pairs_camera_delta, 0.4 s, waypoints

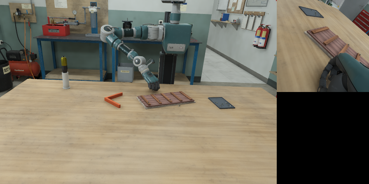R 107 -7 1403, 11 90 43, 64 27 -72, 0, tips 18 40 106, 19 52 108, 7 44 71, -10 40 64, -21 39 57. Base. Camera 527, 4 -92 -38

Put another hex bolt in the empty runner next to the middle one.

position x=+0 y=+3 z=+1 rotation rx=+0.0 ry=+0.0 rz=+0.0 grip=+1 thumb thumb_x=+0 thumb_y=+1 thumb_z=-1 index index_x=+0 index_y=-1 index_z=-1 middle middle_x=+0 middle_y=+0 middle_z=+0 ring ring_x=+0 ring_y=+0 ring_z=+0 little little_x=+0 little_y=+0 little_z=+0
